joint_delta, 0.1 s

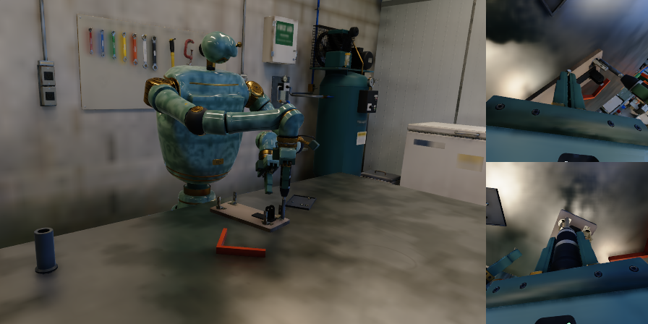R joints 84 9 -68 57 107 -120 39, 610 -83 140, 0 0 -100, 71 -70 0, 33. L joints 50 24 -69 114 49 -85 -13, 470 -9 69, 49 -40 -78, 74 -29 61, 2. Torso joints 282. Base. Camera 1353 -945 447, -72 66 -21, 67 75 4

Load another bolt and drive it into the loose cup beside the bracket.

R496498500496495505496467 L530502435508425556349498 B500500500
